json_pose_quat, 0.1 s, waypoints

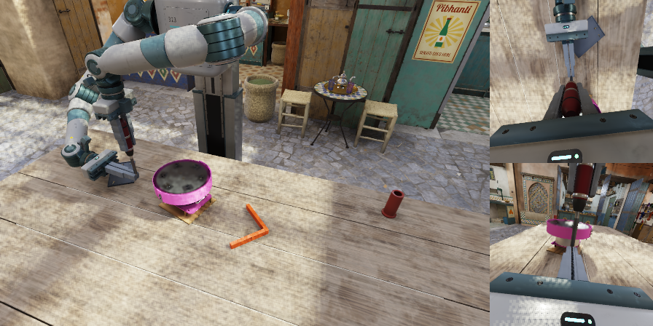R 541 -35 84, -1 99 -10, 100 1 -1, 3. L 542 -24 218, -1 1 -100, -100 -6 1, 30. Base. Camera 1125 577 698, -76 -26 -59, -33 94 2
{"right": {"position": [0.541, -0.035, 0.084], "rotation": [0.478, -0.525, -0.524, -0.470], "gripper": 0.003}, "left": {"position": [0.542, -0.024, 0.218], "rotation": [0.001, 0.728, -0.686, -0.005], "gripper": 0.030}, "base": [0.000, 0.000, 0.000]}

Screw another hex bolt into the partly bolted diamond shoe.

{"right": {"rotation": [0.479, -0.526, -0.522, -0.469], "gripper": 0.005}, "left": {"position": [0.543, -0.024, 0.219], "rotation": [0.001, 0.532, -0.847, -0.007], "gripper": 0.020}}
